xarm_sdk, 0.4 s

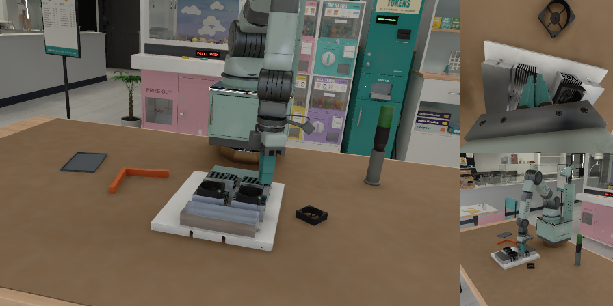R 376 94 81, 0 0 -100, 92 39 0, 6. Camera 1210 152 428, -93 -17 -33, -20 98 7
arm.set_servo_cartesian([376.5, 94.1, 81.0, 179.8, 0.0, 113.1])
arm.set_gripper_position(55)

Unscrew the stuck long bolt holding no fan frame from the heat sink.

arm.set_servo_cartesian([377.8, 94.6, 81.9, 179.8, 0.0, 114.3])
arm.set_gripper_position(0)
